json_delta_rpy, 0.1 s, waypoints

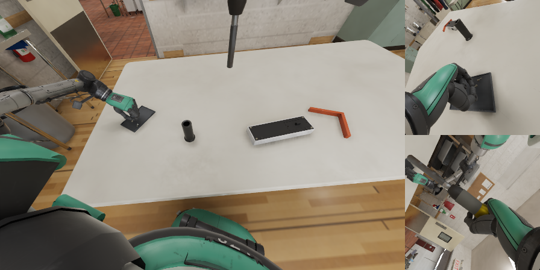R 447 124 512, 56 82 -8, -83 56 -7, 0, tips 35 61 104, 20 35 71, 5 35 71, -9 30 66, -21 29 64. L 430 507 19, 1 -4 -100, -20 98 -4, 0, tips 18 -40 106, 19 -53 108, 6 -43 70, -10 -41 63, -21 -39 57. Base. Head 20 46. Camera 145 28 488, 52 24 -82, 34 -94 -6

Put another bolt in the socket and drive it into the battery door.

{"right": {"position": {"x": -0.5, "y": 0.4, "z": -0.1}, "rotation": {"roll": -0.2, "pitch": 0.4, "yaw": -0.4}, "thumb": {"thumb_x": -0.9, "thumb_y": 2.8, "thumb_z": -1.4}, "index": {"index_x": 0.8, "index_y": 9.0, "index_z": -14.9}, "middle": {"middle_x": -1.0, "middle_y": 9.0, "middle_z": -16.9}, "ring": {"ring_x": -1.8, "ring_y": 12.9, "ring_z": -13.2}, "little": {"little_x": -0.1, "little_y": 9.9, "little_z": -16.1}}, "left": {"position": {"x": -0.5, "y": 0.6, "z": 4.0}, "rotation": {"roll": 0.0, "pitch": 0.1, "yaw": 0.8}, "thumb": {"thumb_x": 0.5, "thumb_y": -2.5, "thumb_z": -1.3}, "index": {"index_x": 0.6, "index_y": 2.4, "index_z": -1.3}, "middle": {"middle_x": -0.1, "middle_y": 0.1, "middle_z": 0.5}, "ring": {"ring_x": -0.1, "ring_y": -0.5, "ring_z": 0.4}, "little": {"little_x": -0.5, "little_y": 0.0, "little_z": 0.9}}, "base": {"forward": 0.0, "left": -0.4, "turn_left": 0.0}, "head": {"pan": -0.1, "tilt": 0.6}}
